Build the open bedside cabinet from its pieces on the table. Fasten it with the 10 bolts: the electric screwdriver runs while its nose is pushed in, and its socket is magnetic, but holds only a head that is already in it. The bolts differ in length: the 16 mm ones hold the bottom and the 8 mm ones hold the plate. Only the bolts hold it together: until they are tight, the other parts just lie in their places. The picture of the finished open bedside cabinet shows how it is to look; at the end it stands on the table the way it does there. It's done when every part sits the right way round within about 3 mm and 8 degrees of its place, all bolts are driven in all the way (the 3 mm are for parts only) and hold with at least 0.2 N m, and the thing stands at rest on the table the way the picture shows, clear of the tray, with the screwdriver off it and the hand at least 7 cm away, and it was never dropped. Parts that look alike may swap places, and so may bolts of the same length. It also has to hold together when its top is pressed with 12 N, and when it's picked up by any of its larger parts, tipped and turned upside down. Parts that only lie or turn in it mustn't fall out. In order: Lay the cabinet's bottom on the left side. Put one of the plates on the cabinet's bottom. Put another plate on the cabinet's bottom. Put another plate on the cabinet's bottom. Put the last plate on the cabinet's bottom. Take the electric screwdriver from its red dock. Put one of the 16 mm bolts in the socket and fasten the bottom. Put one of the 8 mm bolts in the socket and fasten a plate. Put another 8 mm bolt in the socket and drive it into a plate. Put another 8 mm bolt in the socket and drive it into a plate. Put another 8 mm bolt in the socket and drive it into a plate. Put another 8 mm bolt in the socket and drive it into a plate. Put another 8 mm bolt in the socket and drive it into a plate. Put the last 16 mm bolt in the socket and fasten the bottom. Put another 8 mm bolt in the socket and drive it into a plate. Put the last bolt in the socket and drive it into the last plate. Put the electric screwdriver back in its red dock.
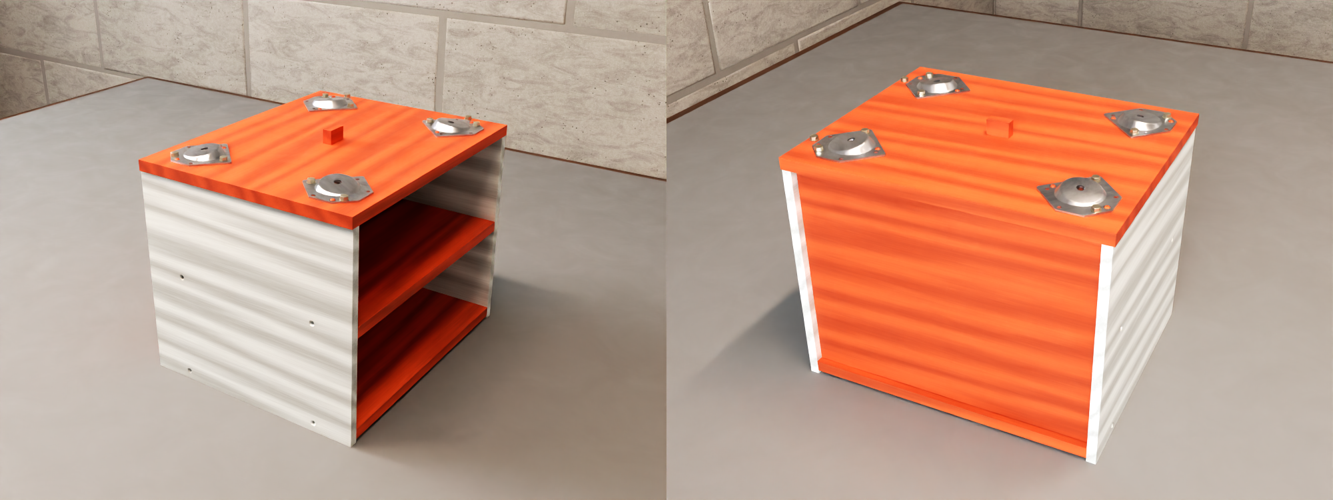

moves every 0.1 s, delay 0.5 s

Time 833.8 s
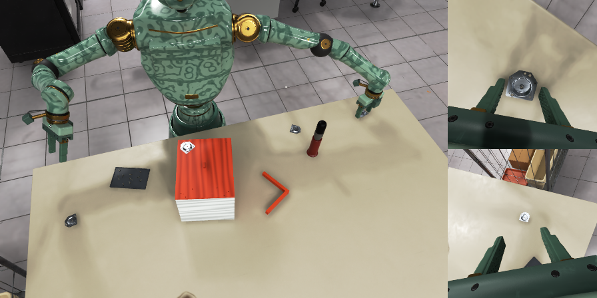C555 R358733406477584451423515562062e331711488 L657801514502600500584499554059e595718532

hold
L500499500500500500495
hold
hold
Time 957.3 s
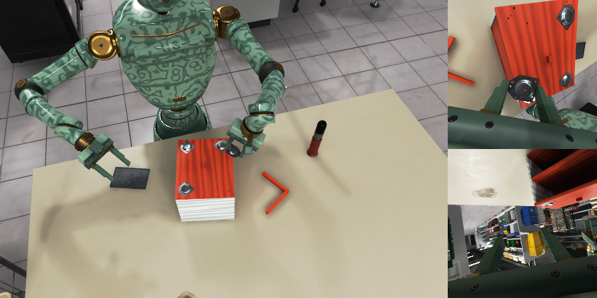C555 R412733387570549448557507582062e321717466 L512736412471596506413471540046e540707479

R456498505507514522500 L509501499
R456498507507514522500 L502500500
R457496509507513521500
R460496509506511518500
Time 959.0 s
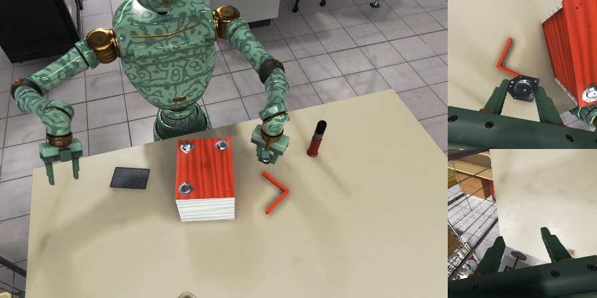C555 R370731382487586450573542554062e326707458 L533739408498600503413497549046e539706478

B498499455
B498499471
hold
hold
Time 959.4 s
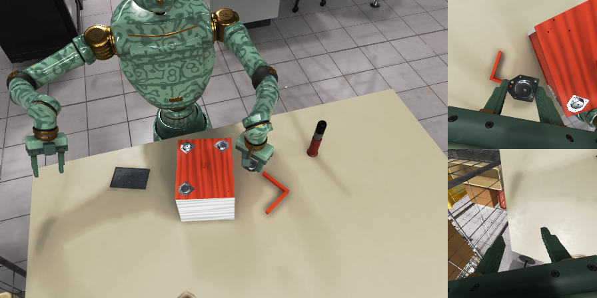C555 R348731392481586452579542544062e314707473 L514739397498600503420497560046e529706466

R501500500
hold
hold
hold
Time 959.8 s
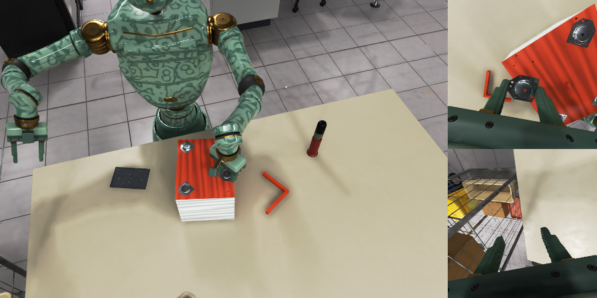C555 R334731402477586454583542537062e308707485 L499739391499600503425497567046e521706458

hold
hold
hold
hold
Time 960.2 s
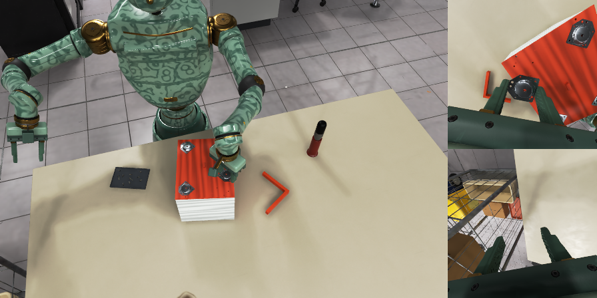C555 R334731401477586454583542537062e308707485 L500739391498600503425497566046e521706459

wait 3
L499503500
L497512497
L495519496
L497522497
L500517499
L501508500499500501500
hold
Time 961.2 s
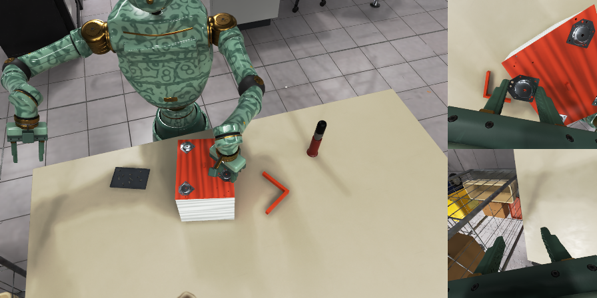C555 R334731401477586454583542537062e308707485 L500740391499600503425497566046e520707458

hold
hold
hold
hold
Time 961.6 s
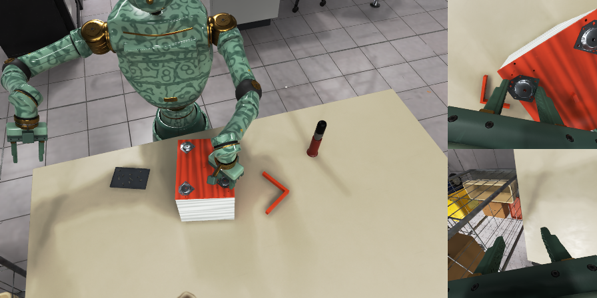C555 R334731401477586454583542537062e308707485 L499748390498600503425497566046e519711459

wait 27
L500500500
L498503497501500498500
L496507495501501497500
L495508495
L497508497
L500506499
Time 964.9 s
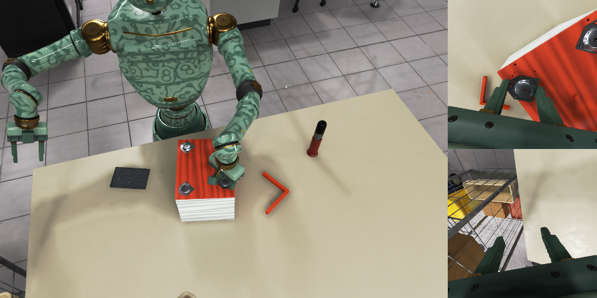C555 R334731401477586454583542537062e308707485 L499748390498600503425497566046e519711459

L500504501
L500502501
hold
hold
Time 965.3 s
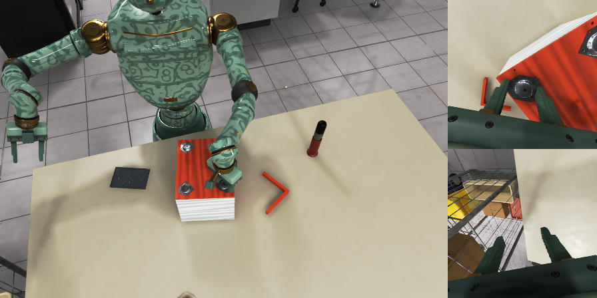C555 R334732401477586454583542537062e308707485 L497751388501600504426498567046e514711457

hold
hold
hold
hold
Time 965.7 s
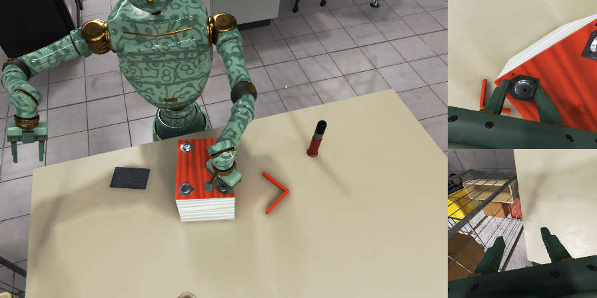C555 R334731401477586454583542537062e308707485 L497753388500600504426498567046e514712457

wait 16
L501500500500499500514
L501500500500499500504
L500501500500500500495
hold
L500500501
hold
L500500501501500500503
hold
